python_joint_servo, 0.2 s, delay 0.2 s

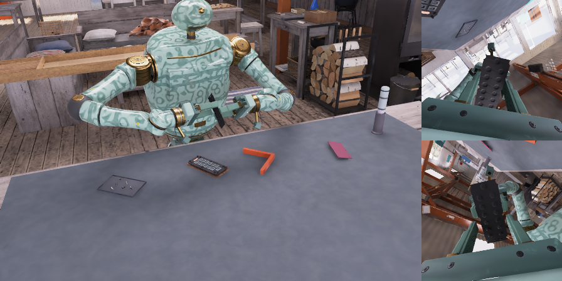R joints 86 65 -84 117 -16 44 24, 460 -95 991, 0 100 0, -71 0 -71, 57. L joints 58 26 -50 110 119 -46 -81, 477 -70 972, -1 -100 -3, 71 -3 70, 47. Torso joints 200. Base. Camera 1531 -666 1503, -78 41 -47, 49 87 -5
right.servo_j([1.506, 1.137, -1.471, 2.050, -0.272, 0.765, 0.415])
right.gripper.move(0.057)
left.servo_j([1.009, 0.461, -0.866, 1.912, 2.079, -0.797, -1.417])
left.gripper.move(0.047)
torso.move(0.200)
base.move(0.000, 0.000, 0.000)

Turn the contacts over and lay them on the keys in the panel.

right.servo_j([1.488, 1.241, -1.450, 2.004, -0.307, 0.941, 0.352])
left.servo_j([1.003, 0.475, -0.851, 1.914, 2.103, -0.811, -1.426])
left.gripper.move(0.042)
